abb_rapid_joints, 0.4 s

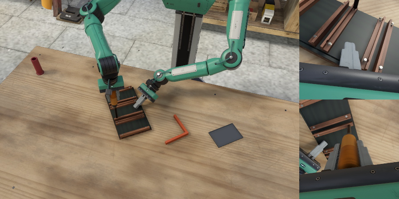R joints 69 28 -74 68 -109 88 8, 718 -202 189, 1 1 -100, 51 -86 0, 33. L joints 50 10 -98 77 -14 -41 -94, 615 -129 30, 73 -46 -51, -54 -84 0, 0. Torso joints 736. Base. Camera 1411 192 1122, -61 -19 -77, -30 95 0
T_ROB_R: MoveAbsJ [69.3,27.5,-73.9,68.2,-109.2,88.2,7.9], vmax, fine, tool0;
T_ROB_R: g_MoveTo 32.6;
T_ROB_L: MoveAbsJ [49.7,9.7,-97.7,77.2,-14.2,-41.3,-93.6], vmax, fine, tool0;
T_ROB_L: g_MoveTo 0.0;
Set_torso [736.2];
Set_base [0.0,0.0,0.0];

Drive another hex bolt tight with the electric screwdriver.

T_ROB_R: MoveAbsJ [69.1,27.2,-74.1,67.4,-109.3,88.0,7.6], vmax, fine, tool0;
T_ROB_R: g_MoveTo 23.0;
T_ROB_L: MoveAbsJ [49.7,9.3,-98.3,76.1,-12.7,-40.9,-94.1], vmax, fine, tool0;
T_ROB_L: g_MoveTo 3.1;
Set_torso [735.2];
